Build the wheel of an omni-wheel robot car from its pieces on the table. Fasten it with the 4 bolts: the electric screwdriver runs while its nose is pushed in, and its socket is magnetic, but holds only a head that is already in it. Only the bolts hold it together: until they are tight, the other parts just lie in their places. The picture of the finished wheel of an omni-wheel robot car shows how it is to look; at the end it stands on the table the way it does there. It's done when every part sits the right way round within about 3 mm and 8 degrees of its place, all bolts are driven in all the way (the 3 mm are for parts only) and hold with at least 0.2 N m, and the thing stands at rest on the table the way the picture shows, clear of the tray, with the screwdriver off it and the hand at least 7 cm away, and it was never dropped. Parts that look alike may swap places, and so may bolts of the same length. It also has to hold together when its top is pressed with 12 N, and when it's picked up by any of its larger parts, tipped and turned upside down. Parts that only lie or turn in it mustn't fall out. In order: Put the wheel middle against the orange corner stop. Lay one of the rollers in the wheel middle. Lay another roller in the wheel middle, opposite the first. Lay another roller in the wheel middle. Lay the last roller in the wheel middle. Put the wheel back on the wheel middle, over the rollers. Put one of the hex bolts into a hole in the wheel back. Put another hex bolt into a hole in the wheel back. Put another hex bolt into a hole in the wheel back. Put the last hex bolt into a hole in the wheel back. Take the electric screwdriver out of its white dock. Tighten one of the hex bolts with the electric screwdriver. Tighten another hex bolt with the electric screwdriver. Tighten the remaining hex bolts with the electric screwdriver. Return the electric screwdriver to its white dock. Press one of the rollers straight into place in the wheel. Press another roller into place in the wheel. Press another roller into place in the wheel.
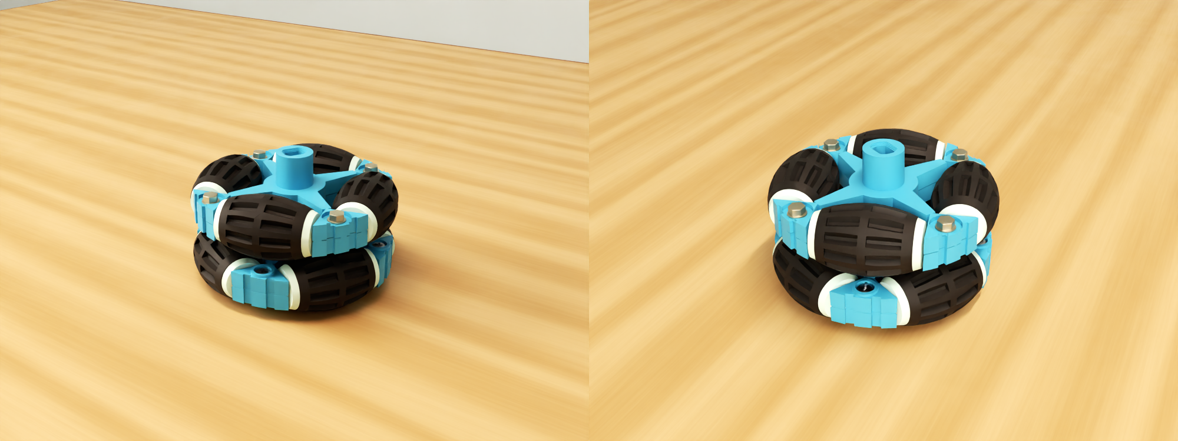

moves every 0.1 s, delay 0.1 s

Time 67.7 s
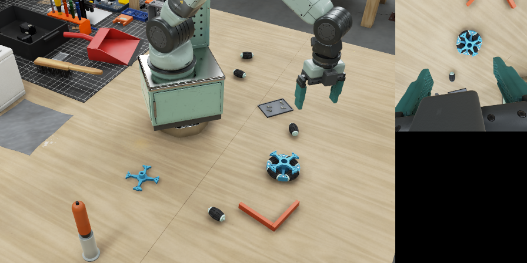C541 R579691492500600500404500474094e519602538

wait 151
R500500500500500500466
R499504501500498500500
R498511502500494500500
R497521505500489500500
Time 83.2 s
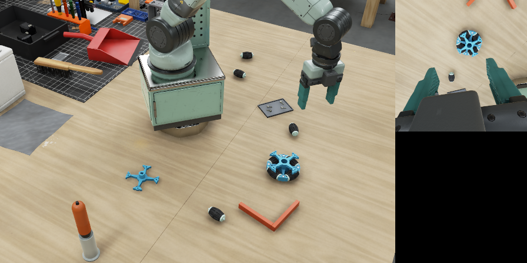C541 R579692493500600500404500471067e519602538

R495530507500483500500
R493538510500479500500
R492543512500477500500
R492546512500476500500
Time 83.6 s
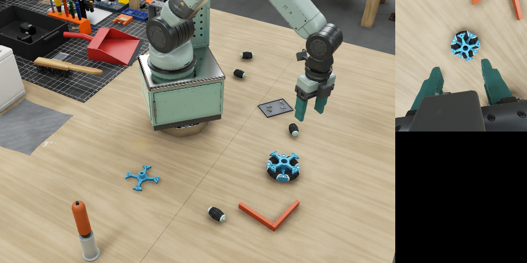C541 R577706496500600500415500448060e520603536

R493546511500475500500
R493547511500475500500
R493546511500475500500
R492545510500476500500
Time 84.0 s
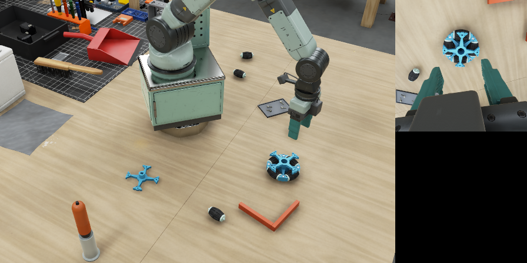C541 R574723500499600500436500423060e523608530

R492546509500476500500
R493544509500477500500
R493540508500479499500
R494532507500483500500
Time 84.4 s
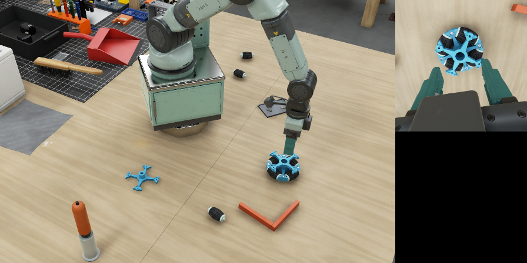C541 R570745505499600500470500404060e529617524

R496522505500489500500
R498513503500494500500
hold
hold
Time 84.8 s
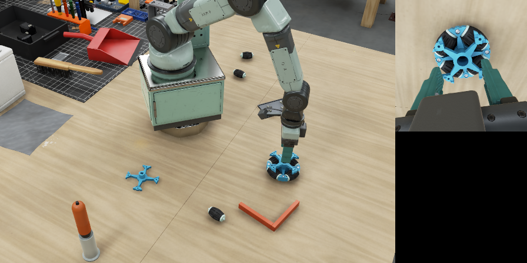C541 R569753507500600500485500401060e533623521

hold
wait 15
R500502500
R500506499
R500511499
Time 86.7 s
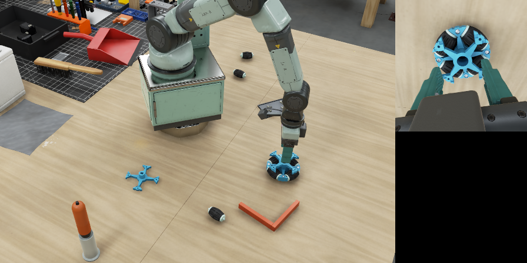C541 R569754507500600500484500401060e533623521

R500516499
R500519499500501500500
R500516499
R500511500500500499474
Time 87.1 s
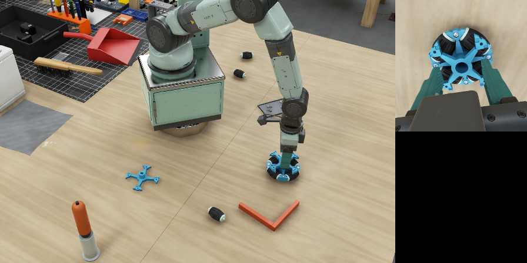C541 R569759507499600500484500401060e536628519

R499506500
R499502500
hold
hold
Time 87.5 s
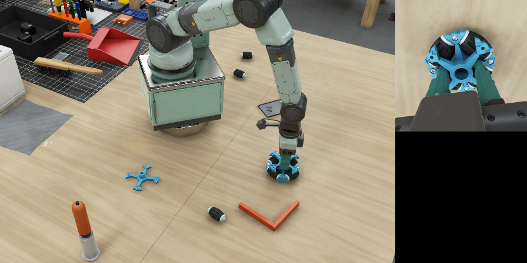C541 R569763506500600500484500401040e537630518

hold
R500500500500500500492
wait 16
R500498500
R500490499
R499482496500501500500
R494477485500505500500
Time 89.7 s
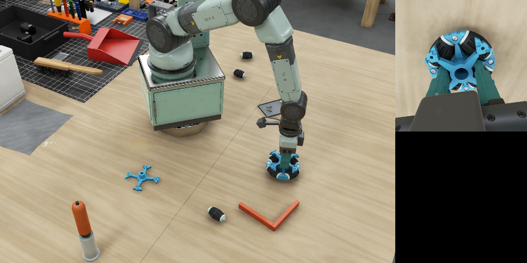C541 R569760506500600500484500401040e536629519

R488478473500509500500
R483487459500513500500
R479497453500516501500
R475501450500517501500
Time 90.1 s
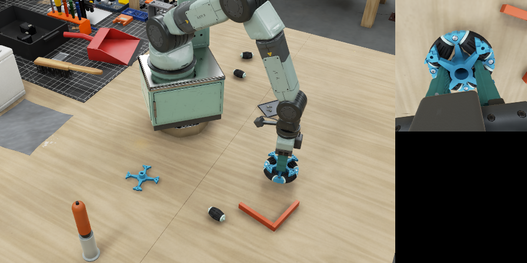C541 R563754493500600500469500405040e528624515

R476502452499516500500
R480508459499513499500
R486516468500510500500
R492519482500506500500
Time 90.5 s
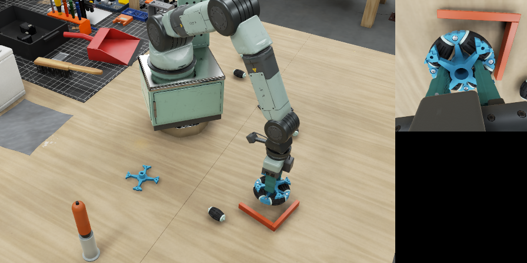C541 R554757474500600500449500414040e521629505

R497516493
R499508499
R500502500
hold
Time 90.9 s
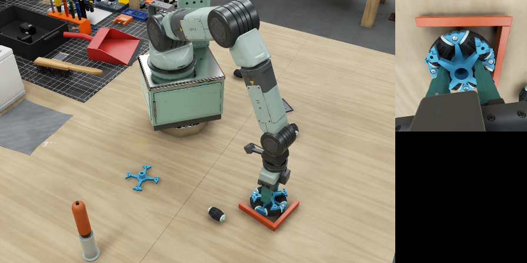C541 R552762471500600500446500416040e521635501

hold
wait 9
R501500498500501500500
R501501497
R501502498
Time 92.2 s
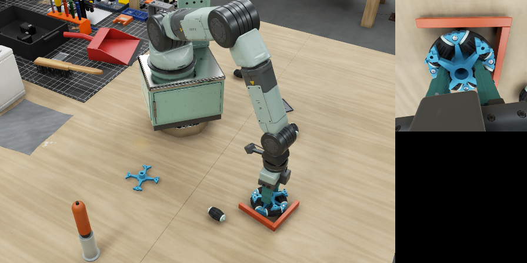C541 R552762471500600500446500416040e521635501

R501502499
hold
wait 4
R500501500500500500514
hold
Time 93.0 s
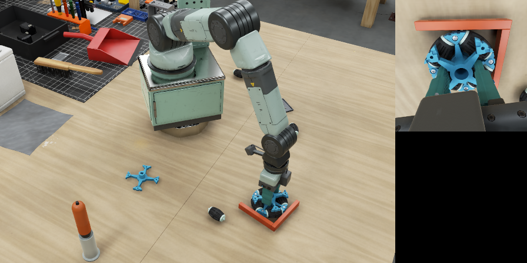C541 R553763470500600500446500416040e521636501

hold
hold
hold
hold
hold
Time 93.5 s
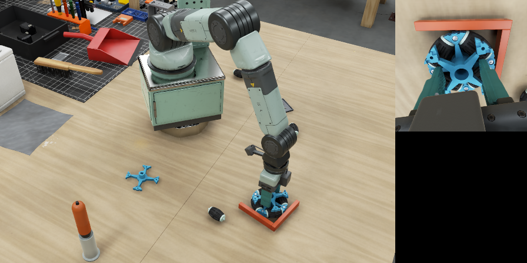C541 R553763470500600500446500416054e521636501

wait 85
R500499500
R500493500
R500485500500500500460
R496481496497501496460
R489483490492502490460
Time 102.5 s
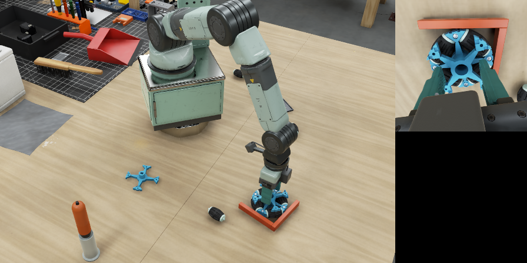C541 R553759470501600499446500416054e520634502

R480491485487503484460
R476499483485504481471
R473502481484505479500
R474502480483504478500
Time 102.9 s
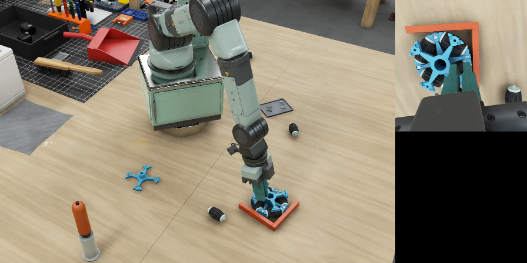C541 R544756464524595480441498419006e509626501

R474504481483504477500
R474509481484504478500
R480516485488503482500
R487522490492502487500
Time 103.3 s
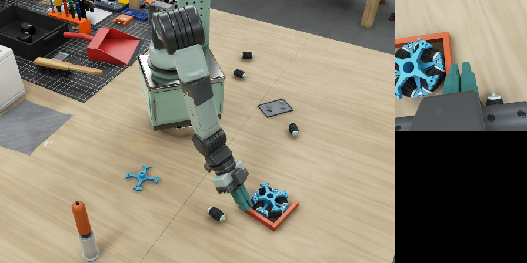C541 R533759456549576457436498423006e489633490

R493523494495501493500
R498520498
R500511499
R500504500
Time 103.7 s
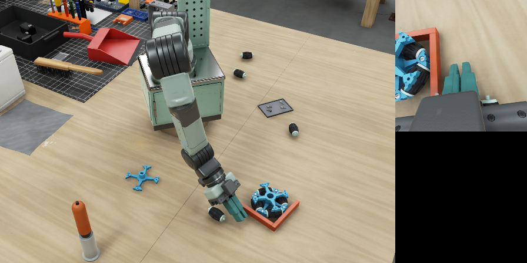C541 R531768454555569453435500424006e481647484

hold
hold
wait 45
R499495500
R498488500501500501500
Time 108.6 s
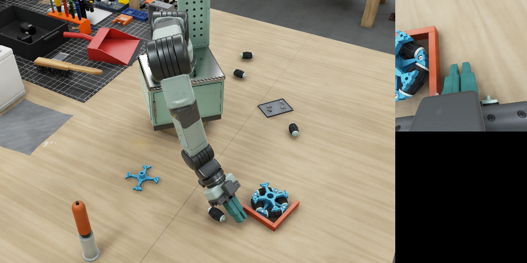C541 R531768454555569452435500424006e481648483

R493482500506500506500
R486477501511500512500
R481478503515500517500
R478482504517500520500
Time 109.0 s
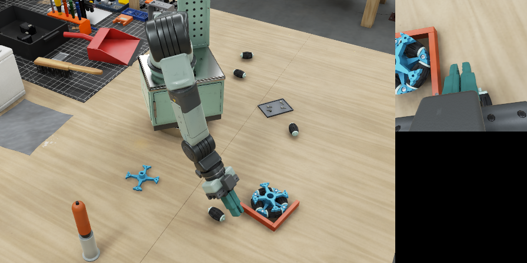C541 R528761454549577458435500424006e481637488

R476489504518500521500
R474496504519501522500
R475504504519501521500
R477510504518500520500
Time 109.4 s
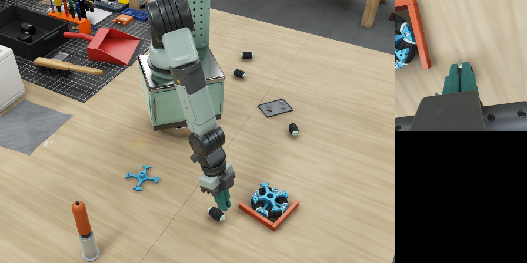C541 R516756456519597484434500425006e482626494

R484515504513500515500
R492517503507500509500
R496517502
R499513501501500502500
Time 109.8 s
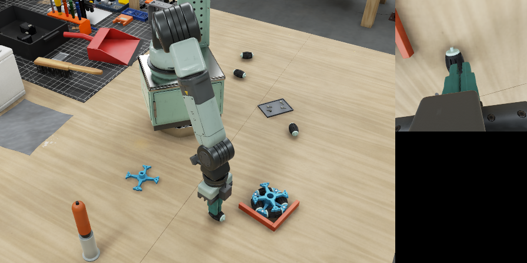C541 R511762457501600500434500425006e486632491

R502507503
R507503508500500500500
R511503512
R512503513
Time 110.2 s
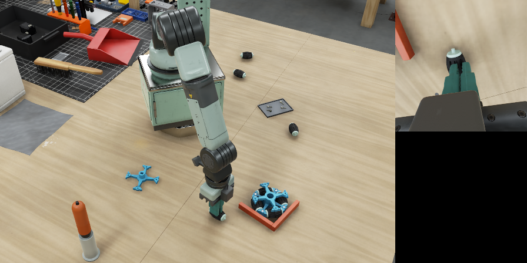C541 R512764459500600500434500425006e489634490

R511503513
R510503512
R507503509
R504503505
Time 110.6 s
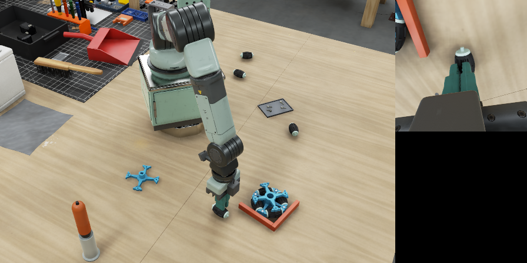C541 R517764464500600500434500425006e494632492

R502500503
R501497502500500500538
R498495499
R494496495
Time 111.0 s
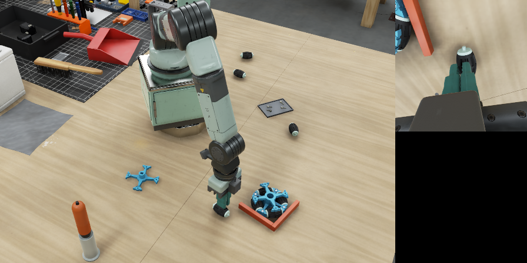C541 R517763465499600500434500425006e495632493

R494497494
hold
hold
hold
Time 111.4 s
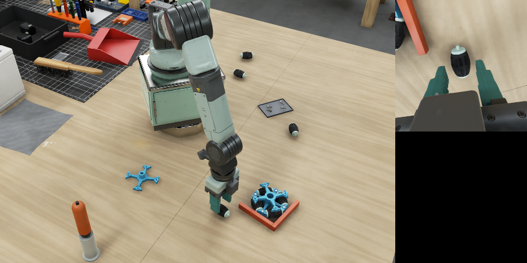C541 R515763463500600500434500425044e493631492

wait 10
R500502500
R500508500500501500500
R501514501500502499500
R501516501500502499500
R501513500500501500484
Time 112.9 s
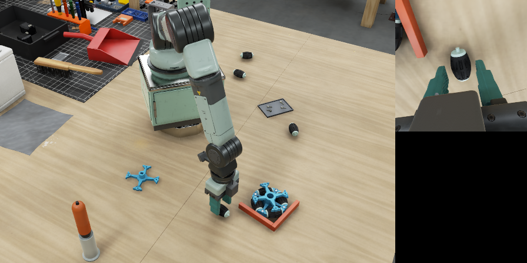C541 R515765463500600500433500426044e494634491

R500508500
hold
R500501500
hold
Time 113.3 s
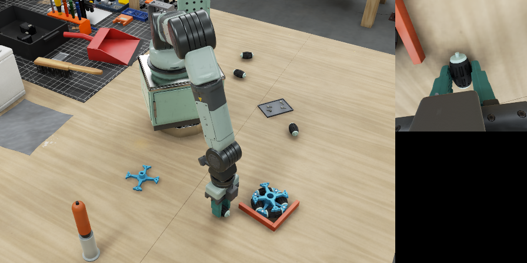C541 R516769463500600500432500427032e495636490

R500501500500500500495
hold
hold
hold
Re504500501
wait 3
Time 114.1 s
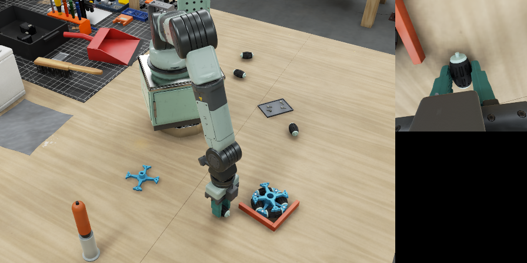C541 R516769463500600500432500427032e496636490

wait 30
R500498500
R500491500
R505482500502499499500
R513472500504498497500
R524471499508496495500
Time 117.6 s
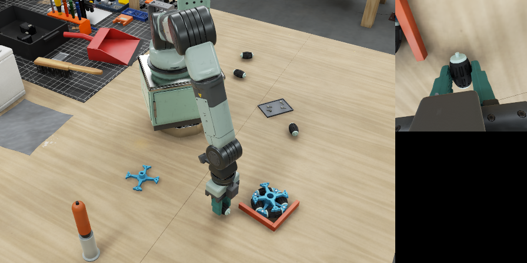C541 R517765463501600501432501426032e494634491

R536477498512494492500
R545481496515493489500
R547483496516493488500
R543490497514494488500
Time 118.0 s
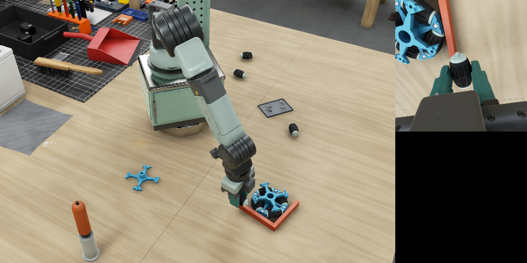C541 R531755462511598517440520423032e487635489

R534504500510495490500
R525513502507497493500
R514516502
R505512501501500499500
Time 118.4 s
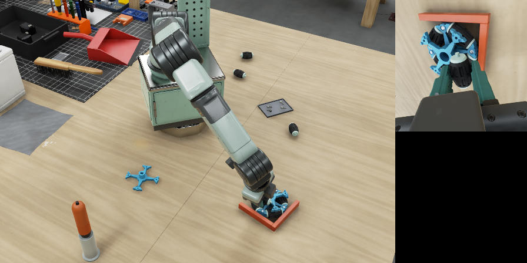C541 R546755462522591534450541424032e487648484

R501506500
hold
hold
hold
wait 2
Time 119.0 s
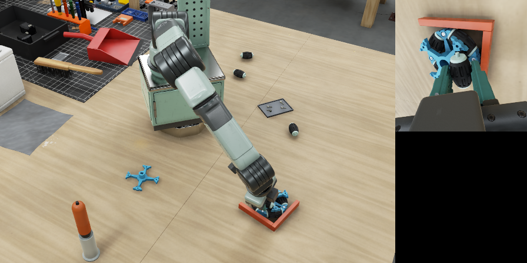C541 R547758462523591535450542424032e488651483

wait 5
R500501500
R501503500500499499500
R501505500
R500506500
R500507500
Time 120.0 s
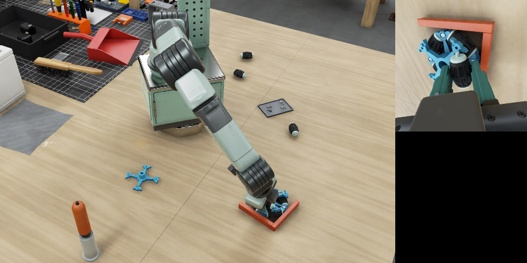C541 R547759462524590535451543424032e487653482

R500507500
R500505500
hold
hold
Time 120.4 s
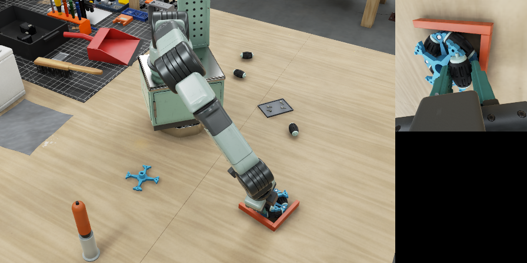C541 R547761462523590536451543424032e488654482

hold
hold
Re504499501
hold
hold
R500501500500500500500
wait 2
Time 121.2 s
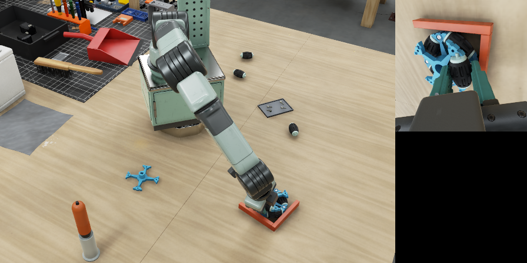C541 R547761462524590536451543424032e489654482

hold
R500500500
R500500501500500500514
R500500501500500500508
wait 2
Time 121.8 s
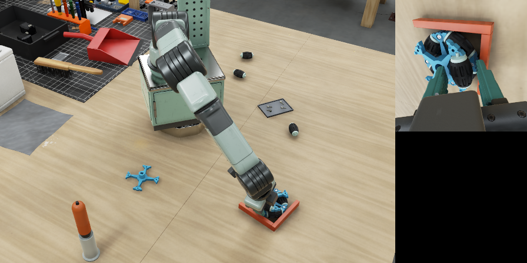C541 R547762462524590536451543424041e489654482

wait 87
R500499499
R499494498
R498487497
R498478497
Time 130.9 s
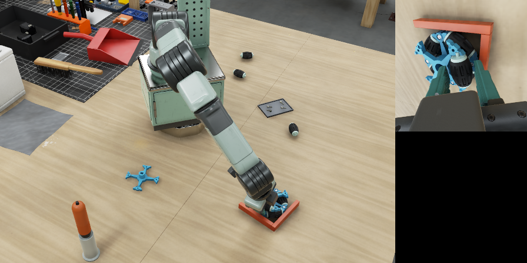C541 R547761462524590536451543424040e489653482

R499471499500499500469
R503473511500493498500
R508481527500485496500
R512492540500478494500
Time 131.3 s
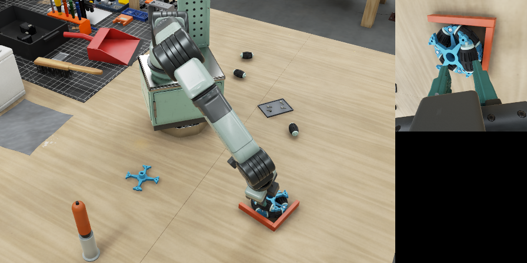C541 R547751462523590536452543423035e487646485

R514501547500473493500
R514505551500472492500
R515505553501472491500
R515505553502472490500
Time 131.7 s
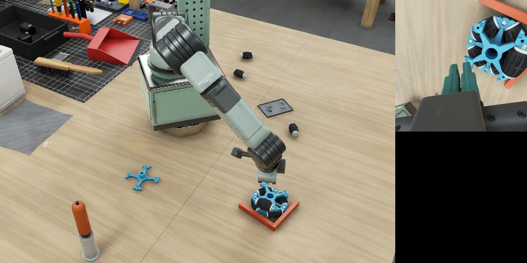C541 R553749482517588543490545412007e489643486

R513505551502472489500
R512505552502472488500
R512505553503473488500
R513505553503474488500
